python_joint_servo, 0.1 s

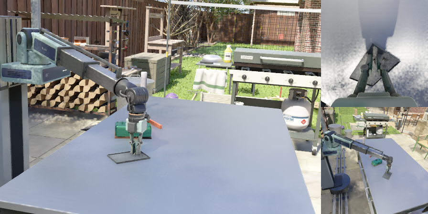R joints 33 79 195 195 0 -79 68, 751 -455 18, 1 -1 -100, 98 -19 2, 11. Torso joints 675. Base. Camera 1143 -1907 555, -20 95 -23, 98 21 5
arm.servo_j([0.575, 1.382, 0.195, 0.195, -0.003, -1.381, 1.182])
arm.gripper.move(0.011)
torso.move(0.675)
base.move(0.000, 0.000, 0.000)

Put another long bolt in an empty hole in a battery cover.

arm.servo_j([0.573, 1.381, 0.195, 0.195, -0.002, -1.380, 1.185])
